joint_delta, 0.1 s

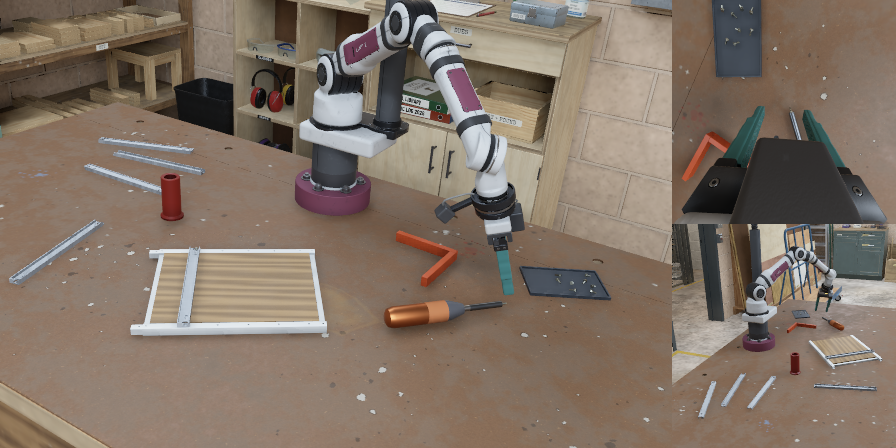R joints -58 53 74 7 62 -89, 202 471 73, -26 21 -94, 89 44 -15, 57. Camera 1260 738 690, -77 -44 -46, -52 85 6

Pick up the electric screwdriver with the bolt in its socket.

R535484535539520582503
